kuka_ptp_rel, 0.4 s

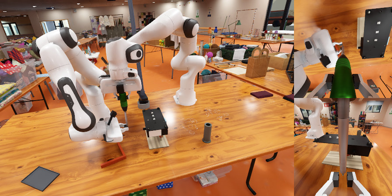R joints -42 28 37 146 71 69 15, 421 -191 121, -8 99 -14, 100 8 0, 14. L joints 28 22 33 97 -13 65 53, 421 -180 305, 0 0 -100, 19 98 0, 35. Camera 1190 -217 651, -88 19 -43, 24 97 -7

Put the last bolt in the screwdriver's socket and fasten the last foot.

R: PTP_REL {A1 -0.90, A2 -0.43, A3 -1.06, A4 -0.22, A5 -1.74, A6 1.19, A7 0.46}
L: PTP_REL {A1 -0.49, A2 -2.07, A3 0.22, A4 0.23, A5 1.24, A6 1.53, A7 0.25}
L: GRIP(25.4)
